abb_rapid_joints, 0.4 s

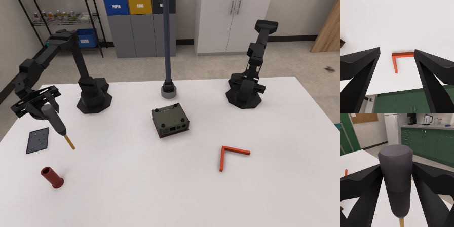R joints -12 -3 101 86 60 85, 524 -388 364, 65 75 -12, 75 -66 -1, 35. L joints 26 -25 123 2 67 0, 304 345 185, 21 -13 -97, 44 90 -2, 47. Camera 974 6 810, -70 0 -71, 2 100 -2
T_ROB_R: MoveAbsJ [-12.1,-3.4,101.5,86.4,60.5,85.4], vmax, fine, tool0;
T_ROB_R: g_MoveTo 34.8;
T_ROB_L: MoveAbsJ [26.2,-25.2,123.4,1.5,67.4,-0.3], vmax, fine, tool0;
T_ROB_L: g_MoveTo 46.8;

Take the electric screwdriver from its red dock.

T_ROB_R: MoveAbsJ [-2.7,-8.9,106.2,85.7,61.2,86.2], vmax, fine, tool0;
T_ROB_R: g_MoveTo 24.8;
T_ROB_L: MoveAbsJ [24.6,-21.0,116.5,15.8,72.9,9.2], vmax, fine, tool0;
T_ROB_L: g_MoveTo 65.3;
